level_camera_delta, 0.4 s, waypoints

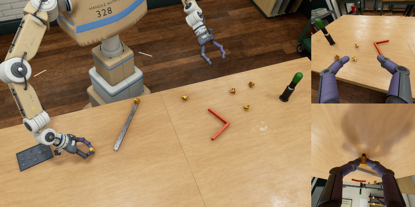R -288 1108 540, 59 80 14, -31 6 95, 8, tips 0 -13 145, 0 12 145. L 313 943 964, 47 47 -75, -85 0 -53, 70, tips 0 44 146, 0 -43 147. Base. Camera 1131, 1 81 59, 100 -1 0

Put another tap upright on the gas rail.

R500497500500500500492t500508497i500488496 L500500500500500500501t500500500i500500500 B500500500
